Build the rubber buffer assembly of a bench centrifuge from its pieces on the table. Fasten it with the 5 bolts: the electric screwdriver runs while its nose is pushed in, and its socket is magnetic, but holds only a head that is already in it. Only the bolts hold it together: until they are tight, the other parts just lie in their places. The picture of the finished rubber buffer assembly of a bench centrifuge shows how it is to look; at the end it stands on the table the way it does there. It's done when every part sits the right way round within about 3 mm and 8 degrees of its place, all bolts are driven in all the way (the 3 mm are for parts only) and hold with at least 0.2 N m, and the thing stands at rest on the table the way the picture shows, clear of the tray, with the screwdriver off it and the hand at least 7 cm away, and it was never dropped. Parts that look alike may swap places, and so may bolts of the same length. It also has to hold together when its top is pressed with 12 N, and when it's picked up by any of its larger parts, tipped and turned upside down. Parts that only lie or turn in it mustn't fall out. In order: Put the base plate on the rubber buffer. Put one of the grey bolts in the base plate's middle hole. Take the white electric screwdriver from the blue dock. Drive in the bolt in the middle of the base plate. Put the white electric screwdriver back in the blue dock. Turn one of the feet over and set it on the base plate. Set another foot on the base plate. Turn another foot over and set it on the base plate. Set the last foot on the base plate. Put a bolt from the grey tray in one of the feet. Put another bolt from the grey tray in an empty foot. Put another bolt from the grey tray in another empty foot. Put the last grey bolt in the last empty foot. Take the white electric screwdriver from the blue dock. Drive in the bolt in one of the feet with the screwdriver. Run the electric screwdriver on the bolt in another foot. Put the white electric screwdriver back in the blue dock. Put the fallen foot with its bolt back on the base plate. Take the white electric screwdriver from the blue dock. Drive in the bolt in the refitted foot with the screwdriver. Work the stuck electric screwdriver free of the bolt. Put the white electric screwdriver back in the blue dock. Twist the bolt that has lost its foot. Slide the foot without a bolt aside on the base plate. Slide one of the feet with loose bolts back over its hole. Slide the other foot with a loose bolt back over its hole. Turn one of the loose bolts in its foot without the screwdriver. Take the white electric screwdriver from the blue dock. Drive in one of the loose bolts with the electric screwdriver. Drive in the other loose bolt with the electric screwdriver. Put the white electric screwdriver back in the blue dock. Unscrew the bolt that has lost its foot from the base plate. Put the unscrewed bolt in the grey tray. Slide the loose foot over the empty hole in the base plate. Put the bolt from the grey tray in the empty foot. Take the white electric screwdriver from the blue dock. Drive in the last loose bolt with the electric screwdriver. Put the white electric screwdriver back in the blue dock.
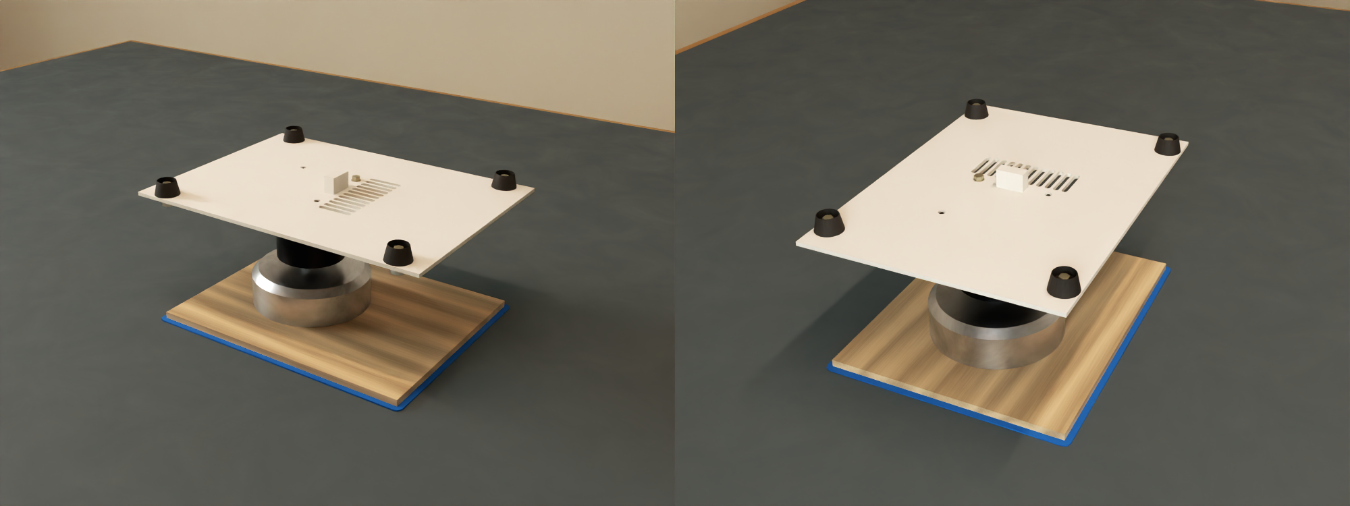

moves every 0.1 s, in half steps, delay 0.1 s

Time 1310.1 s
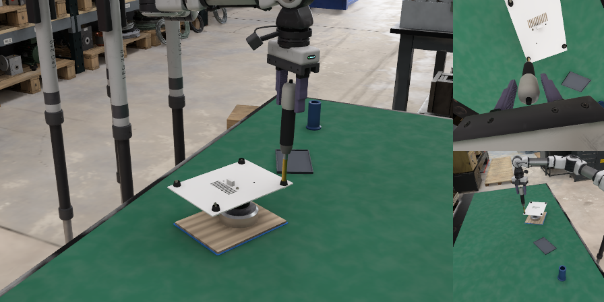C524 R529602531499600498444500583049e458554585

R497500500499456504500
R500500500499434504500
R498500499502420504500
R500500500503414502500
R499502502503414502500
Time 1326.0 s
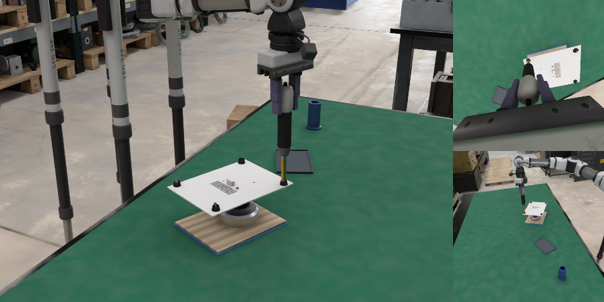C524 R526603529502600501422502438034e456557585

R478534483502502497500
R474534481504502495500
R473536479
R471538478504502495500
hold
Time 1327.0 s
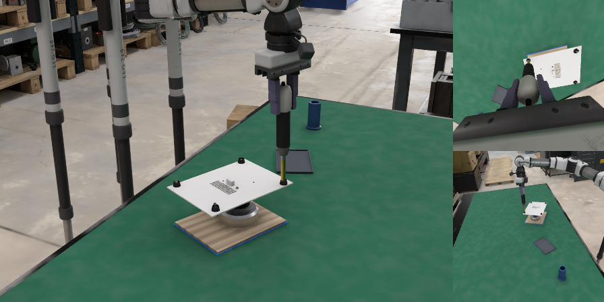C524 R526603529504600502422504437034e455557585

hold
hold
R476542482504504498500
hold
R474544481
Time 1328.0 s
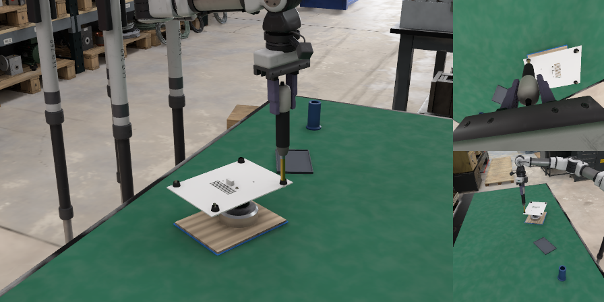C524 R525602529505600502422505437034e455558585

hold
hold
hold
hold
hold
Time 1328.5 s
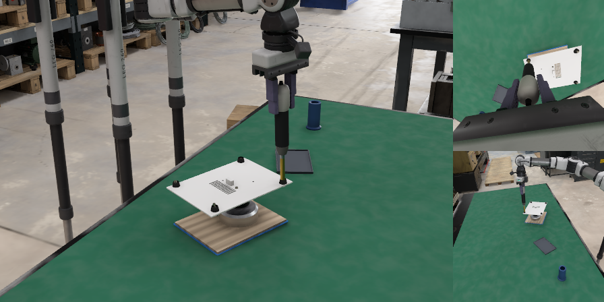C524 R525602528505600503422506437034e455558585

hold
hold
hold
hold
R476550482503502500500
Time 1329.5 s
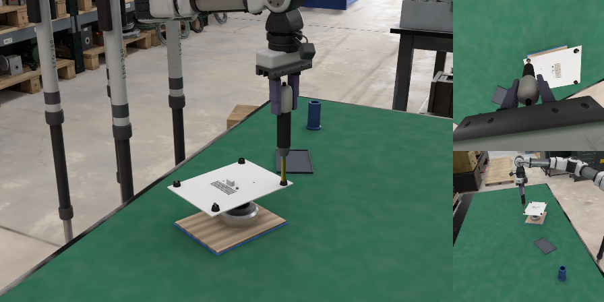C524 R526603529502600501422502438034e456557585

R498522493499502504500
R498518496499502504500
R501514498499502504500
R503510502498502503500
R505504504498500503500
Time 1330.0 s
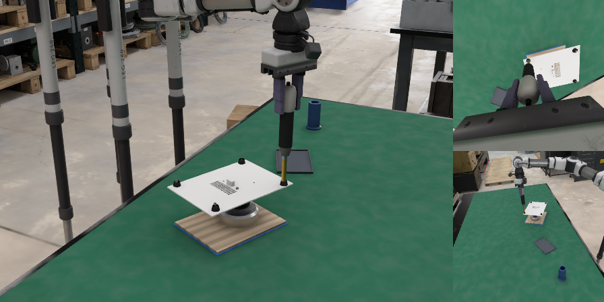C524 R528603530498600499421498439034e458556585

R503496502
R504496501
R503500500502500501500
hold
hold
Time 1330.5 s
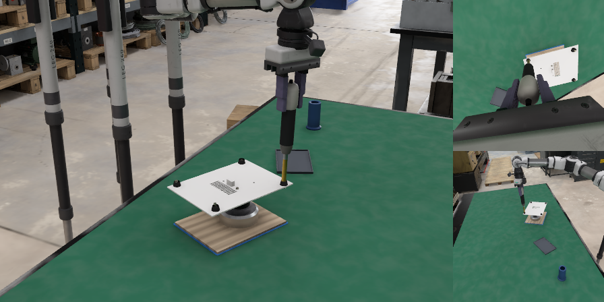C524 R529602530496600498421496439034e459555585

hold
hold
hold
hold
hold
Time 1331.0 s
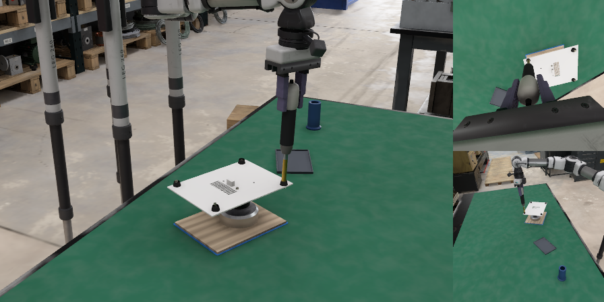C524 R529602530496600498421496438034e459555585

hold
hold
hold
hold
hold
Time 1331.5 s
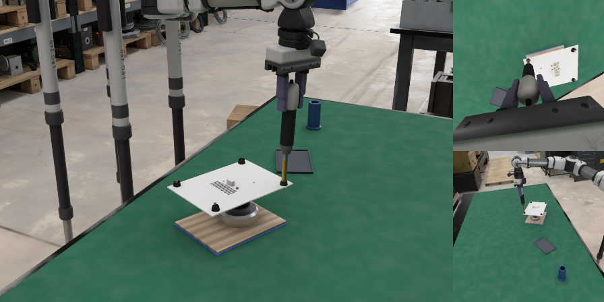C524 R529602530496600498421496439034e459555585

hold
hold
hold
hold
hold
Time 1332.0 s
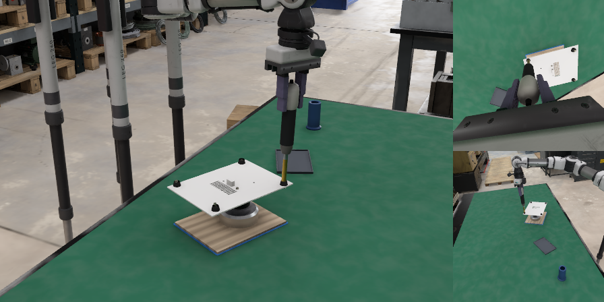C524 R529602530496600498421496438034e459555585

R502500501501500498500
hold
hold
hold
hold
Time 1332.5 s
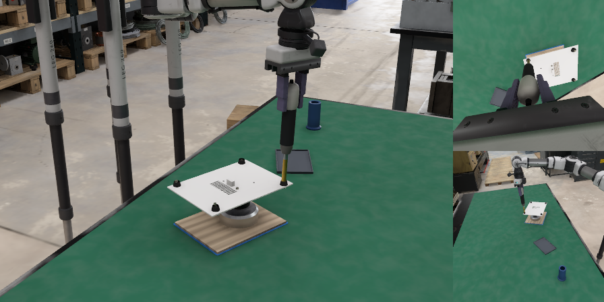C524 R529602530496600498421496439034e459555585

hold
hold
hold
hold
hold
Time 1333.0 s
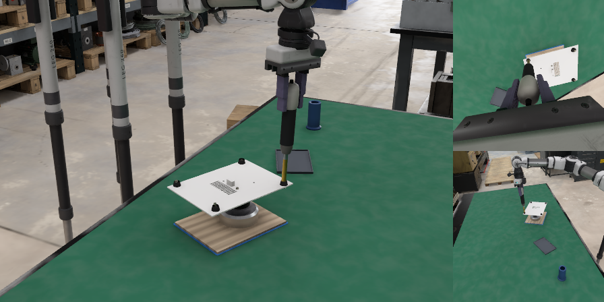C524 R529602530496600498421496438034e459555585

hold
hold
hold
hold
hold
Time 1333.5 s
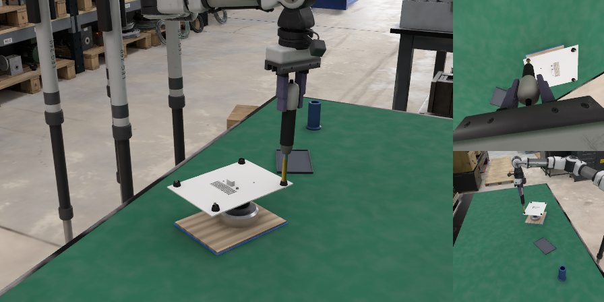C524 R529602530496600498421496439034e459555585

hold
hold
hold
hold
hold
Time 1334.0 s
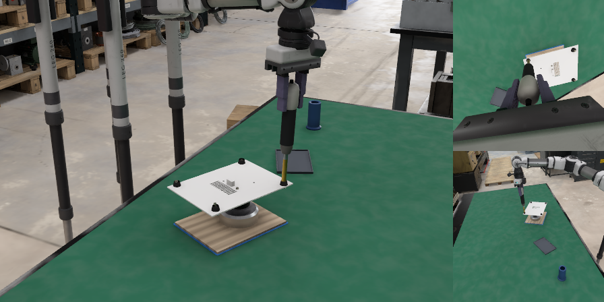C524 R529602530496600498421495439034e459555585

hold
hold
hold
hold
hold
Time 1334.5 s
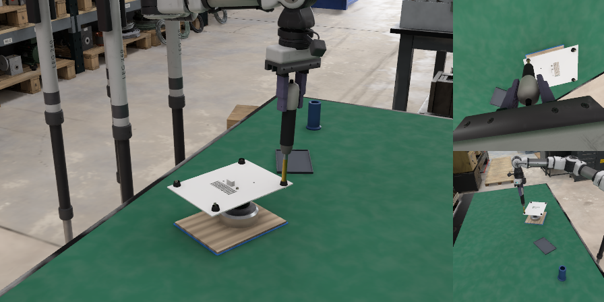C524 R529602530496600498421495438034e459555585

hold
hold
hold
hold
hold
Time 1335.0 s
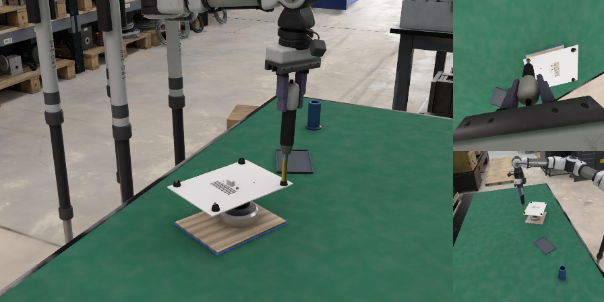C524 R529602530496600498421495438034e459555585

hold
hold
hold
hold
hold
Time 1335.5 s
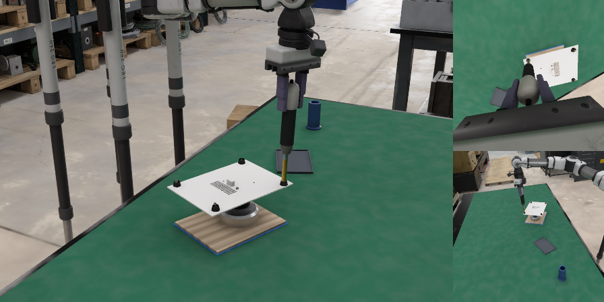C524 R529602530496600498421495439034e459555585

hold
hold
hold
hold
hold
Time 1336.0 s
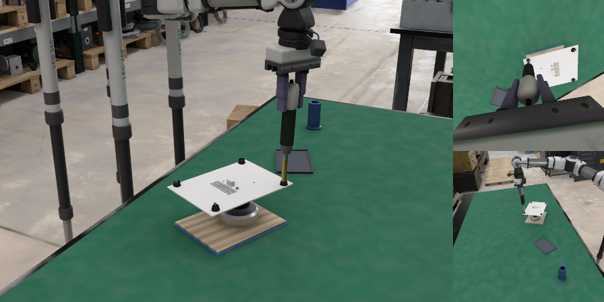C524 R529602530496600498421496438034e459555585

hold
hold
hold
hold
hold
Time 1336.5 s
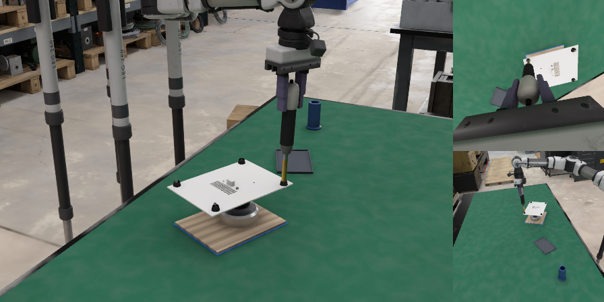C524 R529602530496600498421495438034e459555585

hold
hold
hold
hold
hold
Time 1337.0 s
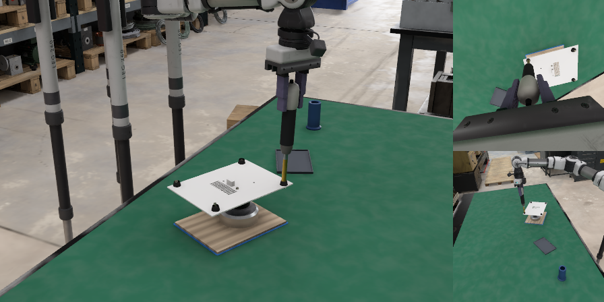C524 R529602530496600498421496438034e459555585

hold
R502502501
R502506501
R500510500
R497516498502500497500
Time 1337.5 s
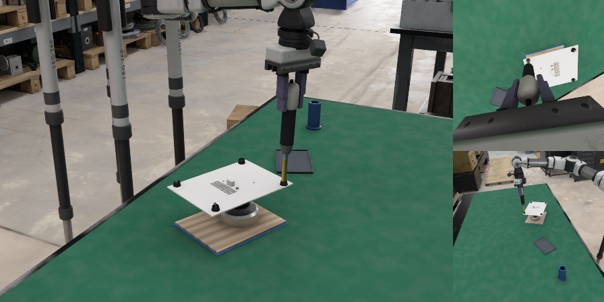C524 R529602530496600497421495439034e459555585

R491520496504500495500
R488520493505502494500
R486524492505504494500
R483526490505502494500
R480530487505500494500
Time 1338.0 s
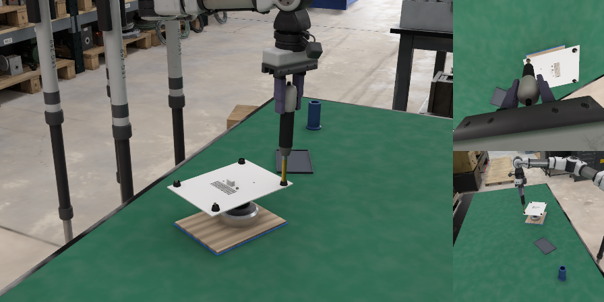C524 R528603530499600499421498438034e457556585

R479532484508500493500
R478536483
R476540482506502495500
R473542482505502494500
R474544488502504494500
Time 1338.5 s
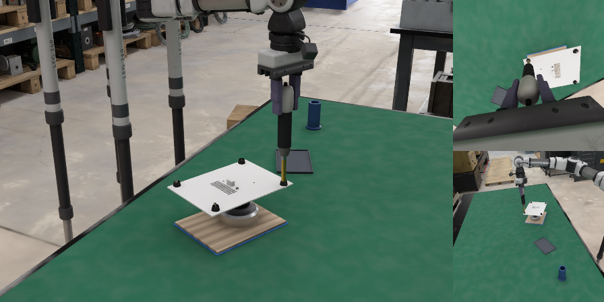C524 R526603529502600501422502437034e456557585

R475544494499504494500
R477544498498502496500
R480544500498502496500
R483544502497504498500
R485544504497504500500
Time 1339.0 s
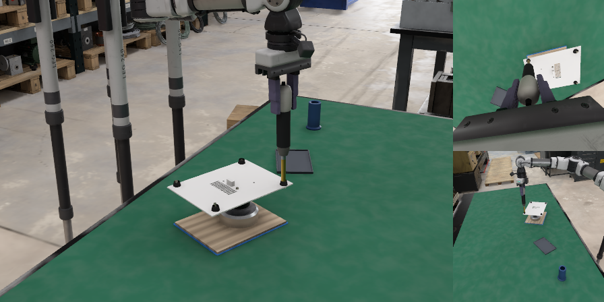C524 R526603530504600497422501438034e452557585

R488544506497502500500
R488544509497502500500
R491544508497502500500
R494542511499500502500
R498542513498500503500
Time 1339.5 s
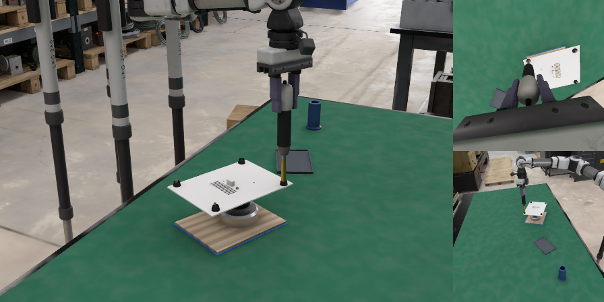C524 R527603532502600494421498439034e452556585

R499542514
R499542514499500502500
R499542514
R499542512502500501500
hold
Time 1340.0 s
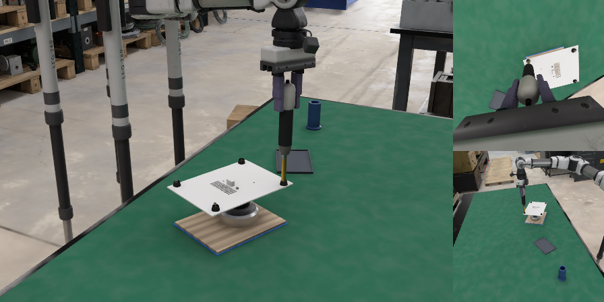C524 R528603533499600491421494439034e453555585

hold
hold
hold
R499542512503498500500
hold
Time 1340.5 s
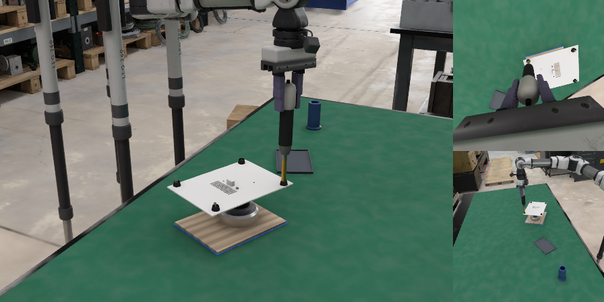C524 R528603533499600491421494439034e453555586

hold
hold
R497542510
hold
hold
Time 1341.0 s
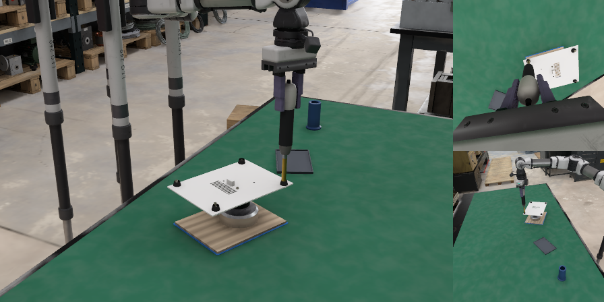C524 R528603533499600491421493439034e453555586

hold
hold
hold
R496538505506500499500
R496534502
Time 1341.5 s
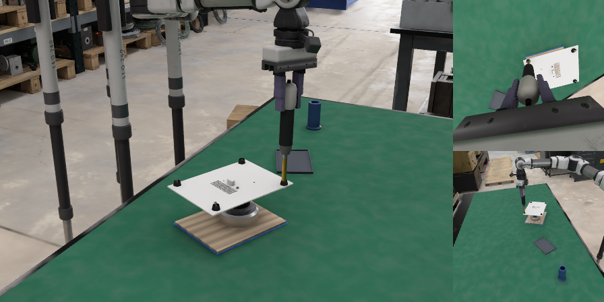C524 R528603533499600491421493439034e453555586

R498530499507500500500
R501526498509498502500
R502520497
R500516497507500500500
R501510496509500502500
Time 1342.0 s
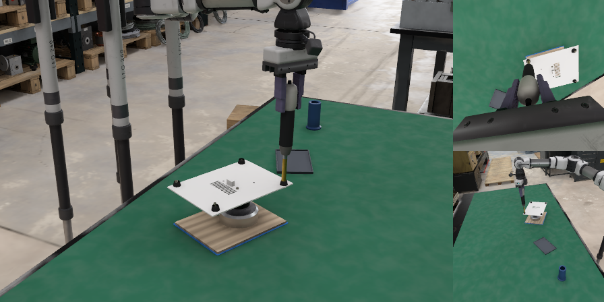C524 R528603531498600494421495439034e456555585

R502504497
R502498497506500502500
R501494498
hold
hold
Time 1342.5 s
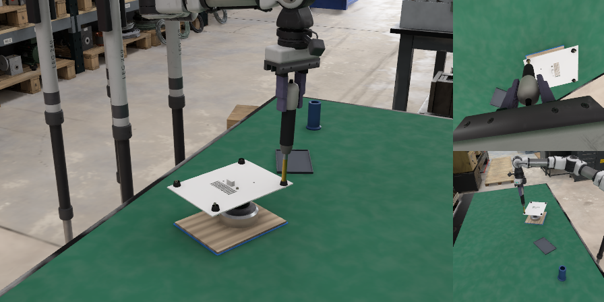C524 R529602530497600497421496439034e458555585

hold
hold
hold
hold
hold
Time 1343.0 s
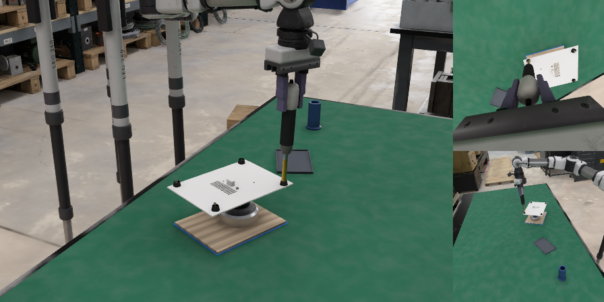C524 R529602530497600497421496438034e458555585

hold
hold
hold
hold
hold
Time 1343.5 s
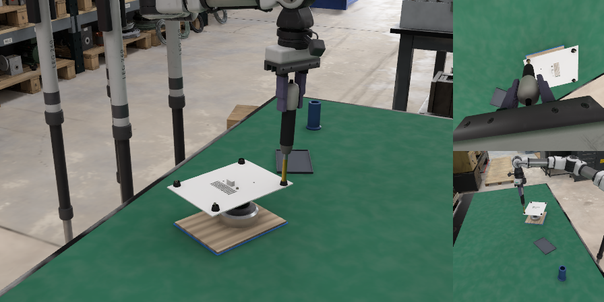C524 R529602530497600497421496439034e458555585

hold
hold
hold
hold
hold
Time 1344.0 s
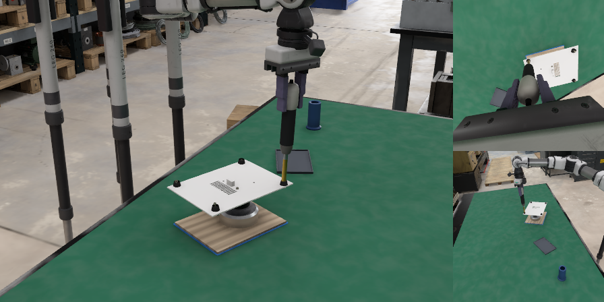C524 R529602530497600497421496439034e458555585

hold
hold
hold
hold
hold
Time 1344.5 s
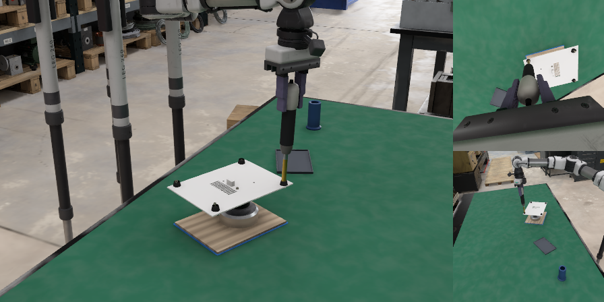C524 R529602530497600497421496439034e458555585

hold
hold
hold
hold
hold
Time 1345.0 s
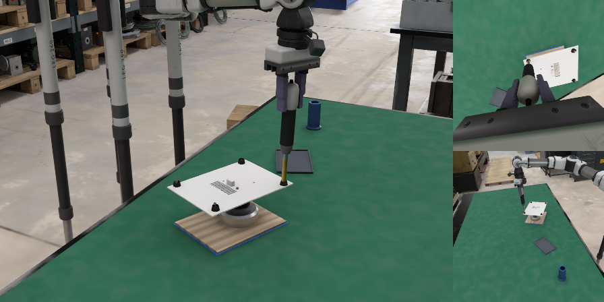C524 R529602530497600497421496439034e458555585

hold
hold
hold
hold
hold
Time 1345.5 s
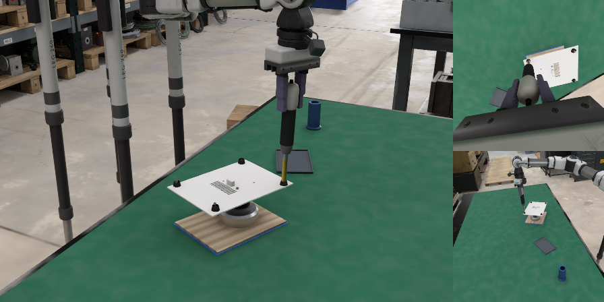C524 R529602530497600497421496439034e458555585

hold
hold
hold
hold
R502498501
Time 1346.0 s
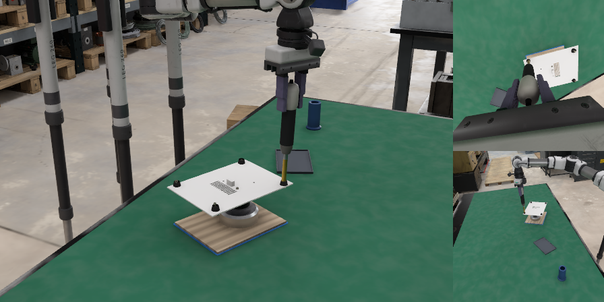C524 R529602530497600497421496439034e458555585

R502496501
R502494501
R502492501
hold
hold
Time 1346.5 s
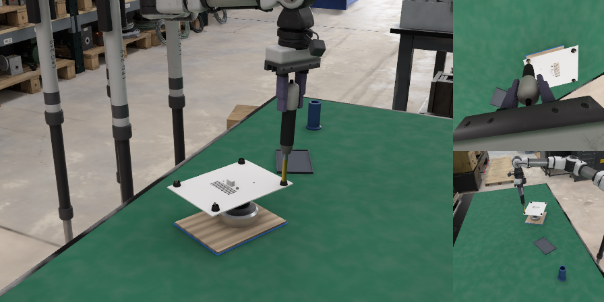C524 R529602530497600497421496439034e458555585

hold
hold
hold
hold
hold
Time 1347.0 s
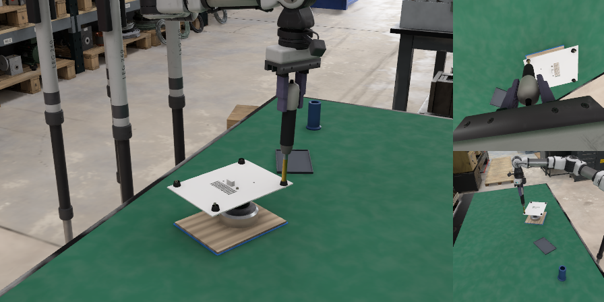C524 R529602530497600497421496439034e459555585

hold
hold
hold
hold
hold
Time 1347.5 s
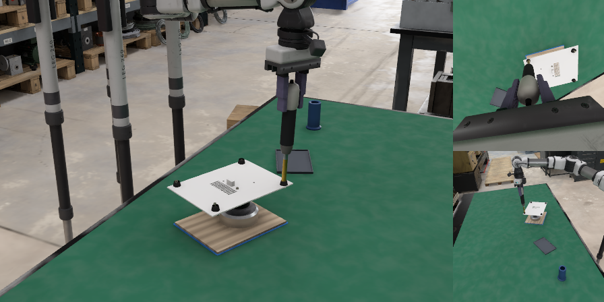C524 R529602530497600497421496439034e459555585

hold
hold
hold
hold
hold
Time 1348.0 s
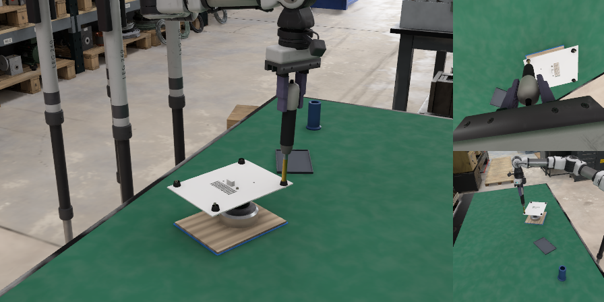C524 R529602530497600497421496439034e459555585

hold
hold
hold
hold
hold
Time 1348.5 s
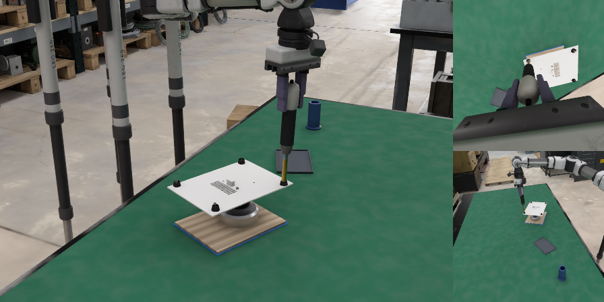C524 R529602530497600497421496439034e459555585

hold
hold
hold
hold
hold
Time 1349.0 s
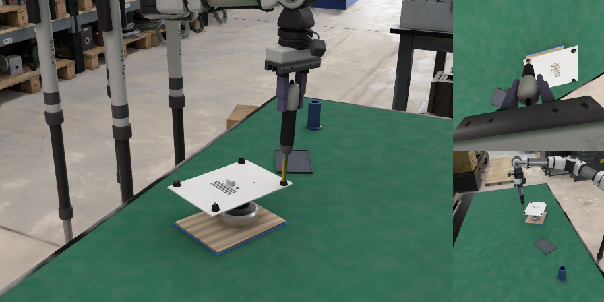C524 R529602530497600497421496439034e459555585

hold
hold
hold
hold
hold
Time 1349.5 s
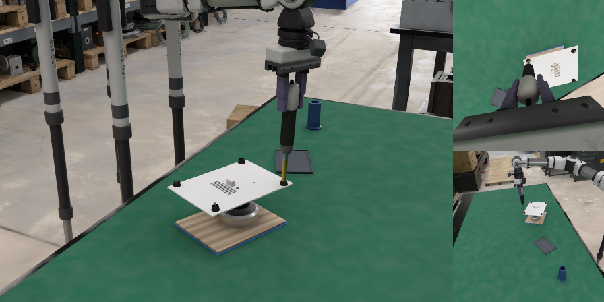C524 R529602530497600497421496438034e459555585

hold
hold
hold
hold
hold
